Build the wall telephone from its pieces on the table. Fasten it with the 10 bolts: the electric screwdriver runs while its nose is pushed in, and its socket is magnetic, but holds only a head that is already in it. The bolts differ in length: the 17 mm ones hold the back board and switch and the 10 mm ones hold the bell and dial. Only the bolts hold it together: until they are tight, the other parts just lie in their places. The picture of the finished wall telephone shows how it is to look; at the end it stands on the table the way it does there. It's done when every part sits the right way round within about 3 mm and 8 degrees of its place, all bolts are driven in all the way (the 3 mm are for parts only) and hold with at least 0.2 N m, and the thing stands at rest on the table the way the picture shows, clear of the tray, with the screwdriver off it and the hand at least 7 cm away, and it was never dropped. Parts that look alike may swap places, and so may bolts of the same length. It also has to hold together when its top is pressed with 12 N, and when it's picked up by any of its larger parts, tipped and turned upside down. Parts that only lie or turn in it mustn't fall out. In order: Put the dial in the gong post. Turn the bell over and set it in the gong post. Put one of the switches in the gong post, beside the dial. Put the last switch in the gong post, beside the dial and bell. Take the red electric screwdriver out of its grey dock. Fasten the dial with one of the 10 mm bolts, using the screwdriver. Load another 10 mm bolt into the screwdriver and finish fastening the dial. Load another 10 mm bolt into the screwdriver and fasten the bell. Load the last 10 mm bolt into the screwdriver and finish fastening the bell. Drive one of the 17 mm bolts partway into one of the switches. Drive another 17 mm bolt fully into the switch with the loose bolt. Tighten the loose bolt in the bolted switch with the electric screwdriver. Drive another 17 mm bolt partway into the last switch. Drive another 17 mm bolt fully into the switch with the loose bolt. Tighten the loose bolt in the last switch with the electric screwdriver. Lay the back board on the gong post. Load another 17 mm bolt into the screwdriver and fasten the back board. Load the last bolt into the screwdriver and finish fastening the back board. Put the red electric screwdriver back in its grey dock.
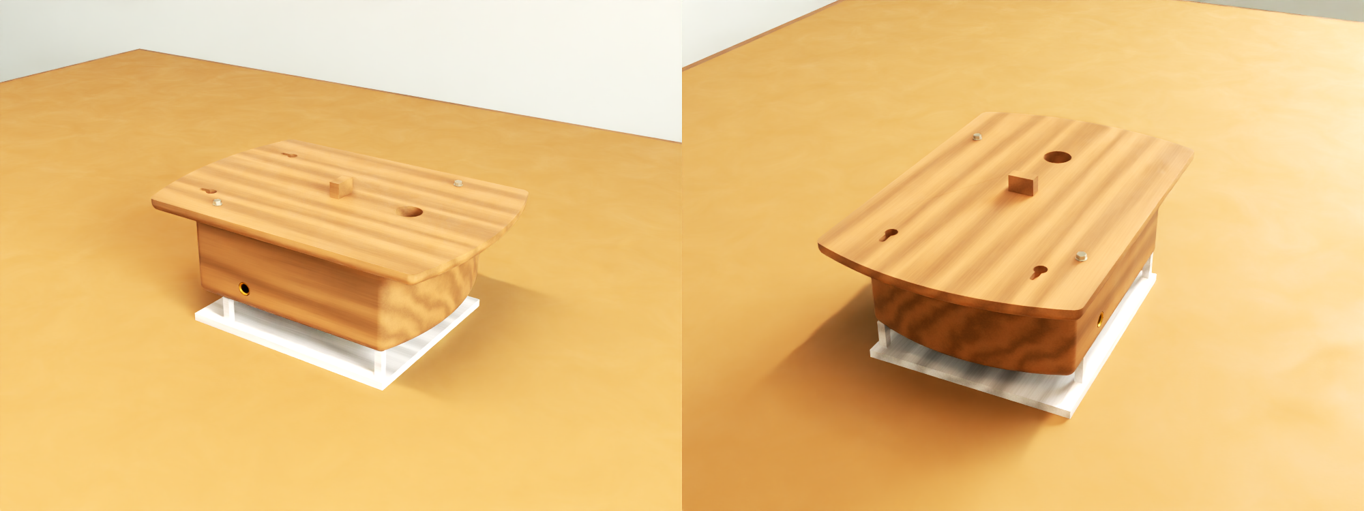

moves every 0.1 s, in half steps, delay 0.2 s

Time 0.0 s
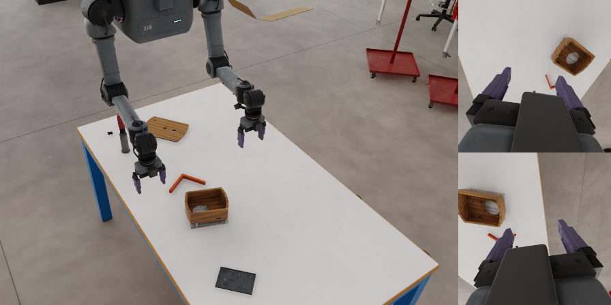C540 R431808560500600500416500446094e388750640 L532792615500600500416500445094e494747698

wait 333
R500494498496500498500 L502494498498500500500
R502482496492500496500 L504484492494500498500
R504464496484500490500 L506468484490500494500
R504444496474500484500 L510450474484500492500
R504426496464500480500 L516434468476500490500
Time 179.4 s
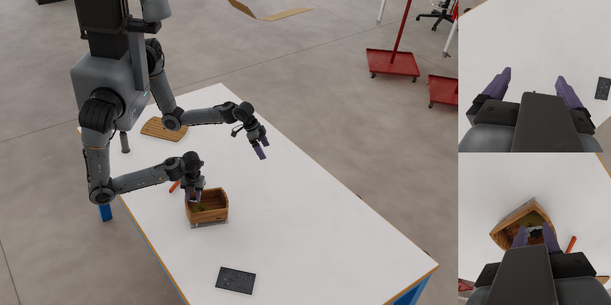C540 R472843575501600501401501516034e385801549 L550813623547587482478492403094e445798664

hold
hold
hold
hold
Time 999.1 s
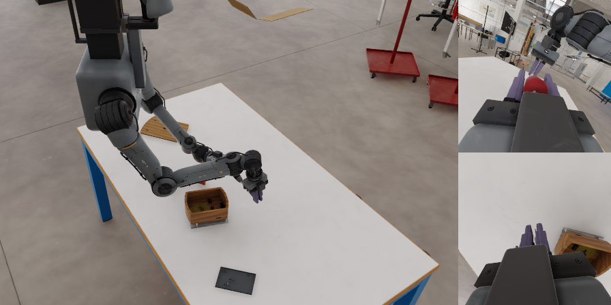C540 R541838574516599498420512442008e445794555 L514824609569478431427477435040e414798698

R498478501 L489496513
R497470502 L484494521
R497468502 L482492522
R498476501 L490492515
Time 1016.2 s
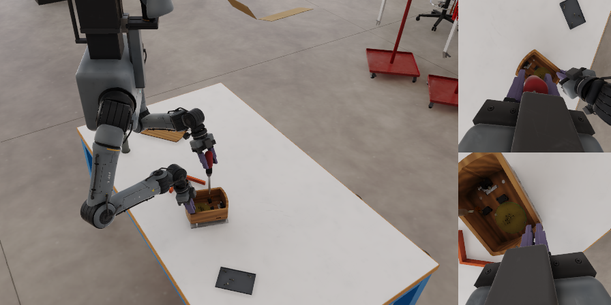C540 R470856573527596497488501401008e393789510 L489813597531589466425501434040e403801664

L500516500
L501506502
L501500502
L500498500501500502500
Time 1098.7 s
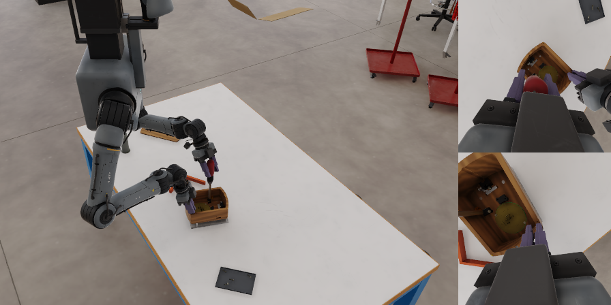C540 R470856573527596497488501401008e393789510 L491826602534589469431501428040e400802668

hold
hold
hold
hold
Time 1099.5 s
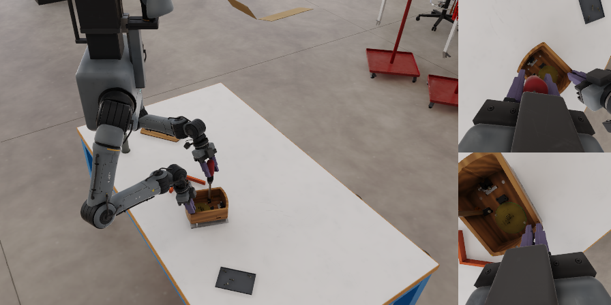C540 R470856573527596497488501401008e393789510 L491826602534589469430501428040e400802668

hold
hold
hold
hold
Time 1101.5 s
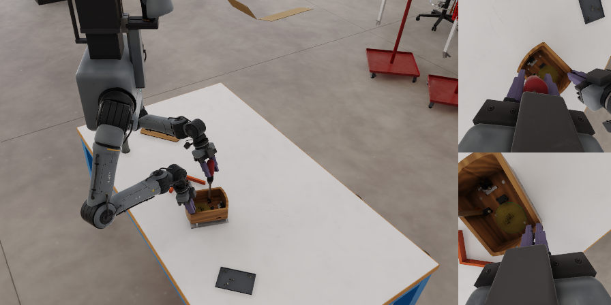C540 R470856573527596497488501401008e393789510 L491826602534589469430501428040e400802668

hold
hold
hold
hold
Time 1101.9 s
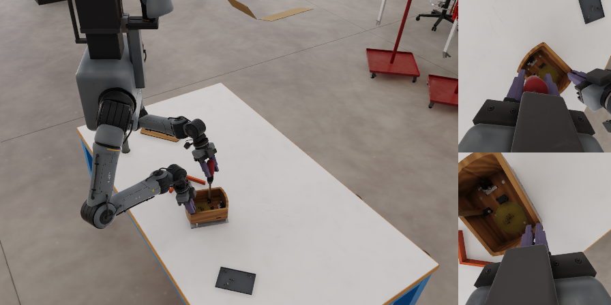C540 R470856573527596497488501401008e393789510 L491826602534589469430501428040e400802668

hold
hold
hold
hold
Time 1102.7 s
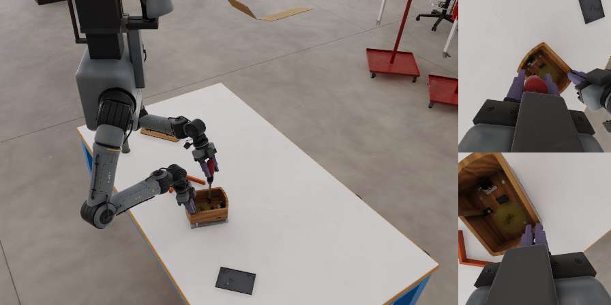C540 R470856573527596497488501401008e393789510 L491826602534589469430501428040e400802668

L499508503
L500512500
L500514500
hold
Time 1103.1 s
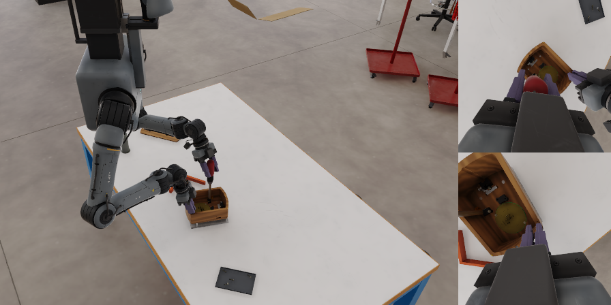C540 R470856573527596497488501401008e393789510 L491827602534589469431501428040e399802668

hold
hold
hold
hold
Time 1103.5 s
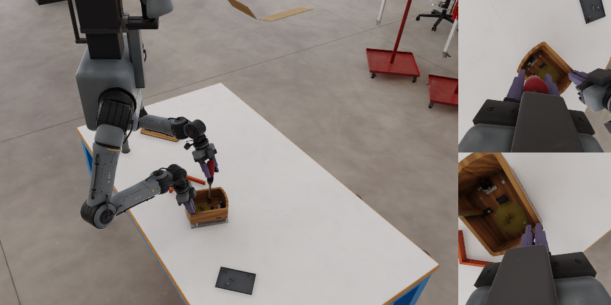C540 R470856573527596497488501401008e393789510 L491828602534589469431501428040e399802668

hold
hold
L498510501
hold
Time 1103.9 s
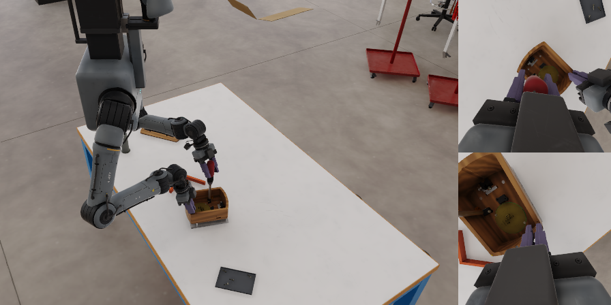C540 R470856573527596497488501401008e393789510 L491828602534589469431501428040e399802668

hold
L500510500
hold
hold
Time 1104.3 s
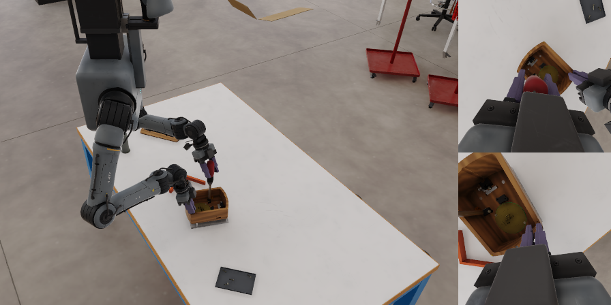C540 R470856573527596497488501401008e393789510 L491828602534589469431501428040e399802668

L499510503
hold
hold
L501510502
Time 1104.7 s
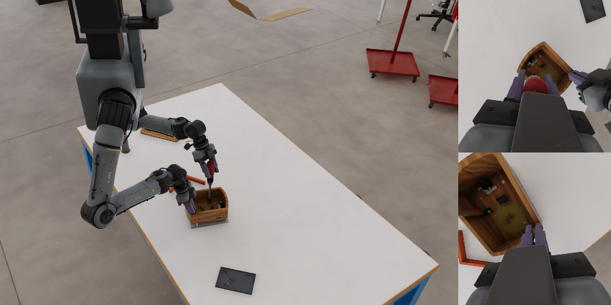C540 R470856573527596497488501401008e393789510 L491828602534589469431501428040e399802668

L501510502500500500500
L500510500
hold
hold
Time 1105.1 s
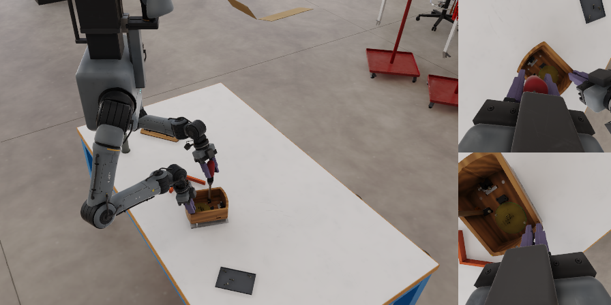C540 R470856573527596497488501401008e393789510 L491828602534589469431501428040e399802668

hold
L498510501
hold
hold
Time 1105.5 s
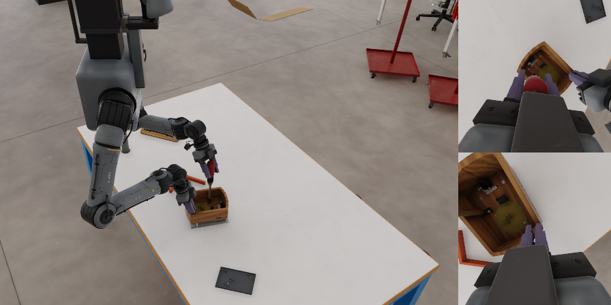C540 R470856573527596497488501401008e393789510 L491828602534589469431501428040e399802668

hold
hold
hold
hold
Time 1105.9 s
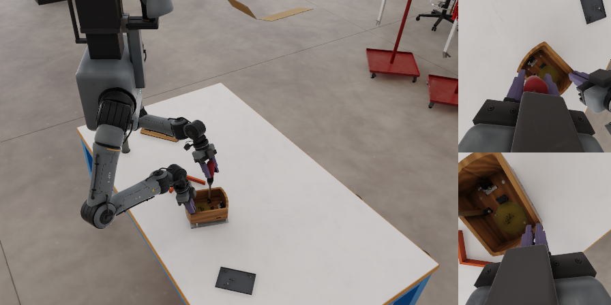C540 R470856573527596497488501401008e393789510 L491828602534589469431501428040e399802668

hold
hold
hold
hold
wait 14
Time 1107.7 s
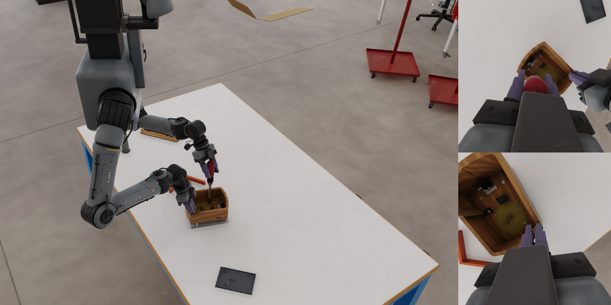C540 R470856573527596497488501401008e393789510 L491828602534589469431501428040e399802668

hold
hold
hold
hold
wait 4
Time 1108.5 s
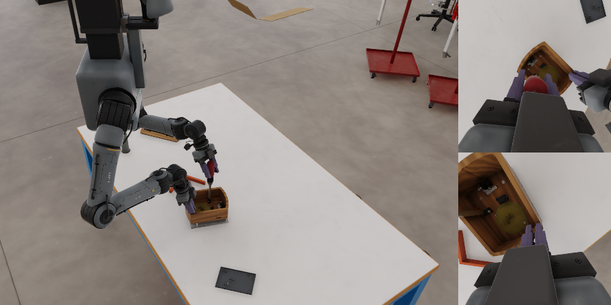C540 R470856573527596497488501401008e393789510 L491828602534589469431501428040e399802668

hold
hold
hold
hold
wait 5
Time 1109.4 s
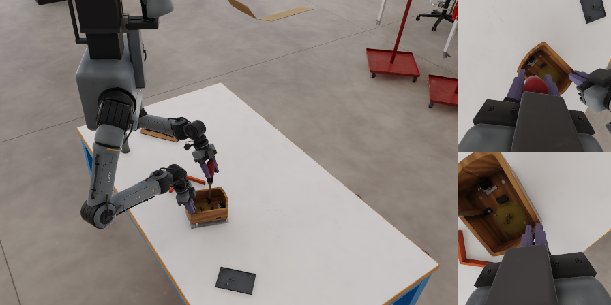C540 R470856573527596497488501401008e393789510 L491828602534589469431501428040e399802668

hold
hold
hold
hold
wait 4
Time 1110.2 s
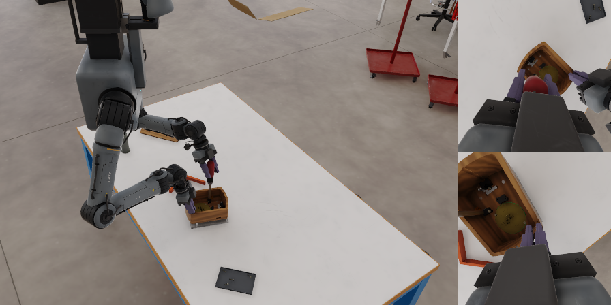C540 R470856573527596497488501401008e393789510 L491828602534589469431501428040e399802668

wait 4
L500506500
L500498500
L501496502500494500500
L501500502500484500500
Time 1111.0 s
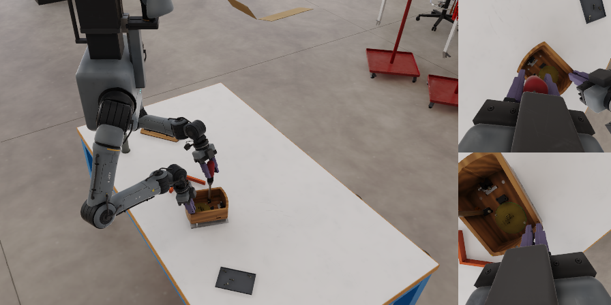C540 R470856573527596497488501401008e393790510 L491828602534589469431501428040e399802668

L501498502500484500500
L500494500
L498482501
L498466501500500500500
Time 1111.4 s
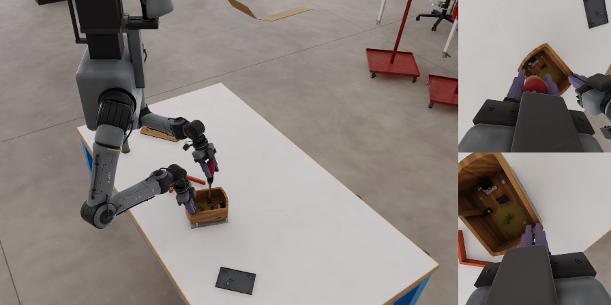C540 R470856573527596497488501401008e393790510 L491827603536589472437501422040e404802673

R500502500 L499450498
R499496498 L502436499
R501484497500502500500 L502434499
R505474493502506499500 L502446499e532496500
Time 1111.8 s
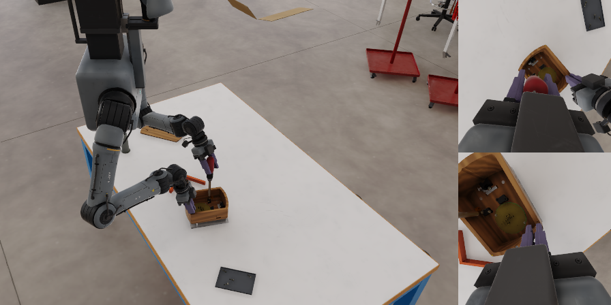C540 R470856573527596497488501401008e393789510 L491819603537589472437501422040e408802673

R510474485502516499500 L502466499
R517480474502526499500
R526492462503536498500 L500496500
R530502453503546498500
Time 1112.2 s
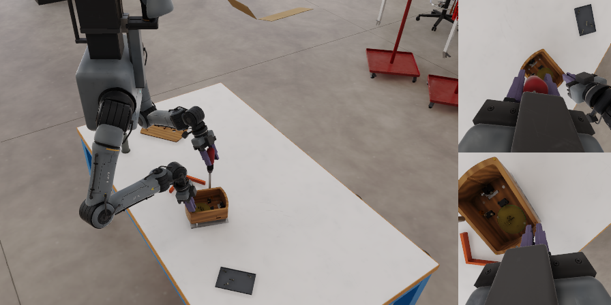C540 R472851571527596496479502402008e392789510 L491809603536589472437501422040e412801673

R532506452504550500500
R536506450505552497500
R534508451505552497500
R535506448503550498500 L500500500
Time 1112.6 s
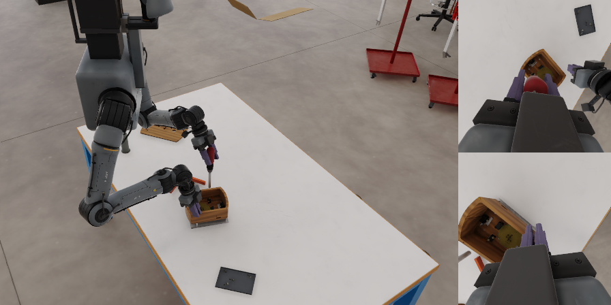C540 R479851560525596490447506415008e390792517 L491809602537589472437501422040e412801673

R535506448503550498500
R536506447505552497500
R533506449505552497500
R534506451503552498500
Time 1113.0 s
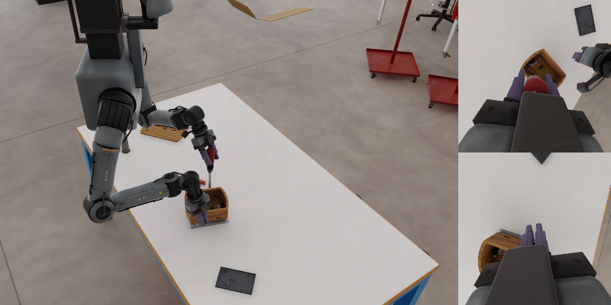C540 R486852548522596484418509443008e392796524 L491809603537589472437501422040e412801673

R533508449503552501500
R528512449503550501500
R523516452501550502500
R518516451499552503500
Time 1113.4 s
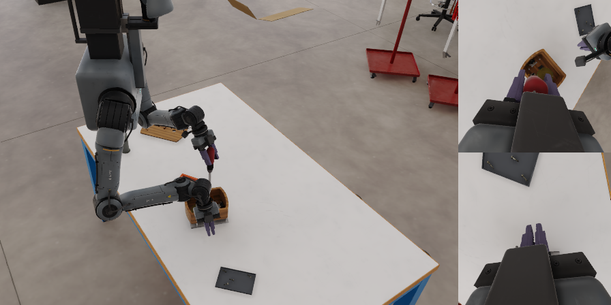C540 R493854537515597480403511480008e400798528 L491809603537589472437501422040e412801673

R517516449499550505500
R512518449497550506500
R511520450497552506500
R512520449498550508500
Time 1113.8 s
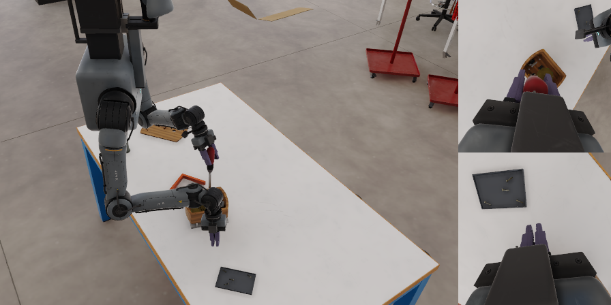C540 R497858526503597476402508520008e411799528 L491809603537589472437501422040e412801673

R513520451498550508500
R514520453497552506500
R515520454497550506500
R514520455497550506500
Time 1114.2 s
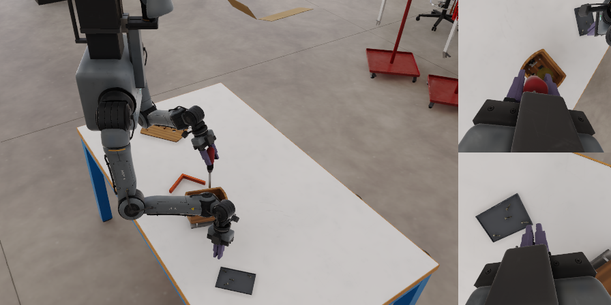C540 R499863514488596476417504556008e423798529 L491809603537589472437501422040e412801673

R514518455499552505500
R514518455499550505500
R513518458497546506500
R511516464497540506500
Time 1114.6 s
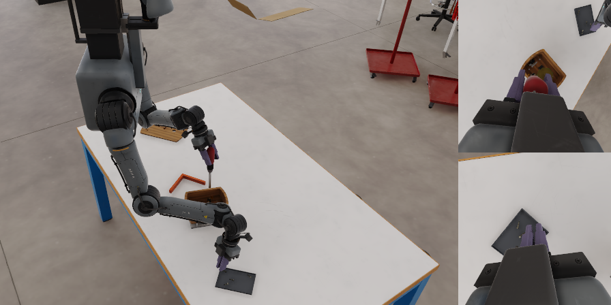C540 R502867504475595483446501584008e438795532 L491809603537589472437501422040e412801673

R509510472498532504500
R505506481499522503500
R503504489
R502502496500502500500
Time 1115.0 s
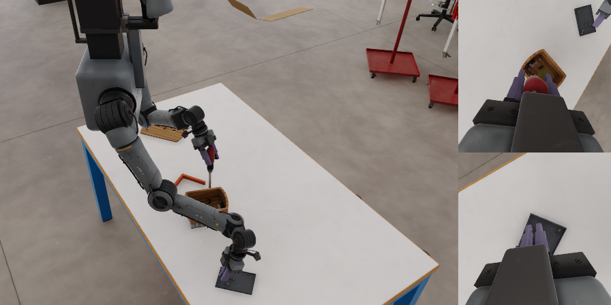C540 R504870497466594490472501596008e450789533 L491809603537589472437501422040e412801673

R500500500
hold
hold
hold
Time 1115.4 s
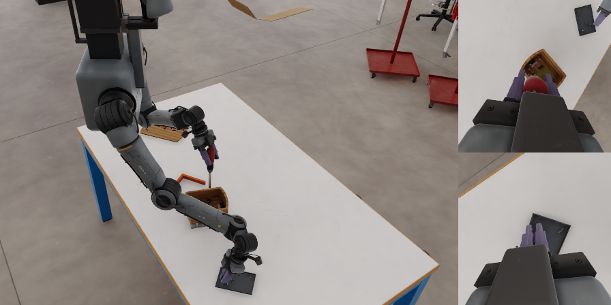C540 R504871496466593491474500597008e451789533 L491809603536589472437501422040e412801673

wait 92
R500508500500502500500
R500518500499504498500
R498526501
R498528501500502500500
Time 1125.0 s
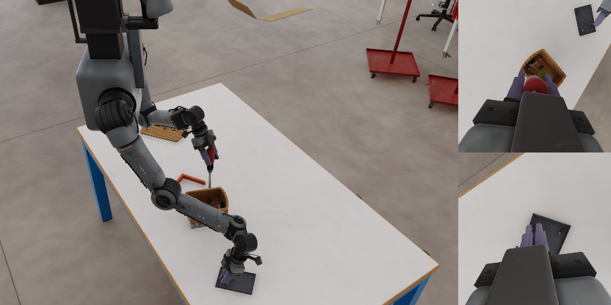C540 R504872496466594491475500597008e451788533 L491809603537589472437501422040e412801673

R501522502
R503512501
R502506499
hold
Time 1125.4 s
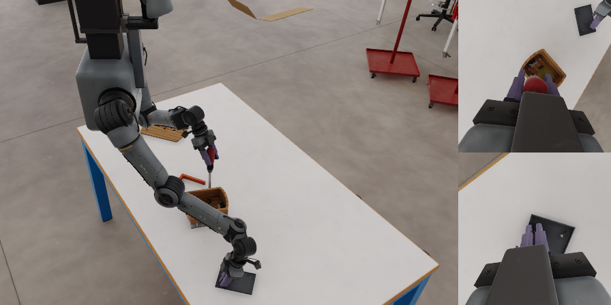C540 R504877496466594491476500597008e454787535 L491809603537589472437501422040e412801673

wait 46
R500502500500500500492
hold
hold
hold
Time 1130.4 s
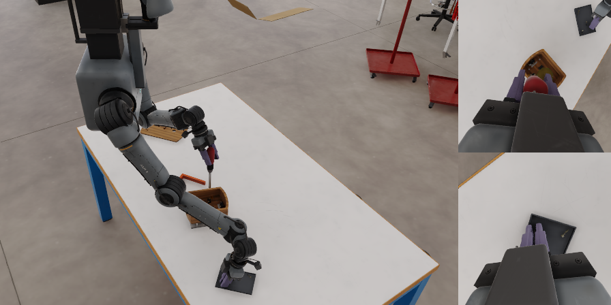C540 R504878496466594491477500597008e455787535 L491809603537589472437501422040e412801673

hold
hold
hold
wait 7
R500496500
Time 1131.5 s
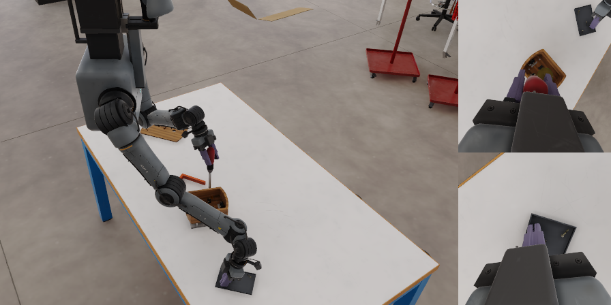C540 R504878496466594491476500597002e455787535 L491809603537589472437501422040e412801673

R500488500
R503478501499498498500
R507468505499492498500
R508472509500490500500 Le495500496
Le487500489
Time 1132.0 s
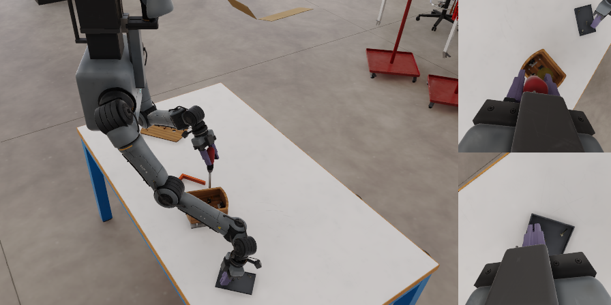C540 R505874496467594490475501597002e451789534 L491809603536589472437501422040e412801673

Le482502480
Le483502478
Le483500478
Le483498475
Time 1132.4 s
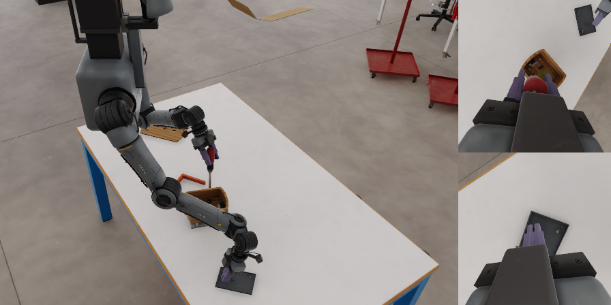C540 R505872498467594489472501596002e451789534 L491809603536589472437501422040e409802670

Le487498473
R505494504499494498500 L502498499499502498500e489498476
R515476519500480496500 L504500500497504495500
R525460536501466495500 L509500499493506488500
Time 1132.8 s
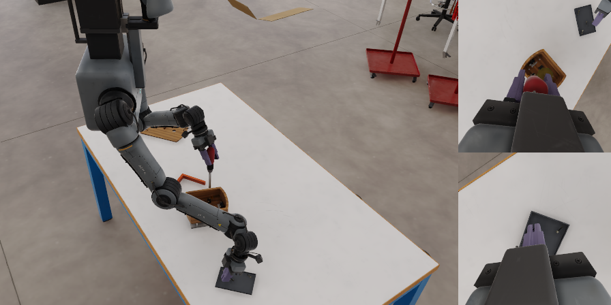C540 R505871498467594489471501596002e450789534 L491809602537589472437501422040e406801665

R533458550501456495500 L518502499486510480500
R539460556502450492500 L524504498481516472500
R541462559502446492500 L529504497477520465500e463502535
R541462559502446492500 L531504498474522459500
